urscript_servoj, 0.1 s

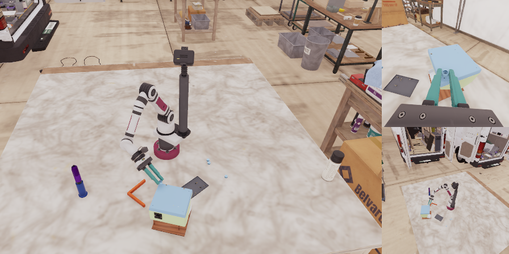R joints -7 26 115 57 72 25, 367 254 228, 4 87 -50, 100 -5 -1, 18. Camera 1042 869 1292, -65 -43 -63, -57 82 3
servoj([-0.1186, 0.4541, 2.0037, 0.9887, 1.2618, 0.4362])
rq_move(198)

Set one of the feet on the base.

servoj([-0.1186, 0.4638, 2.0063, 0.9963, 1.2586, 0.4236])
rq_move(222)
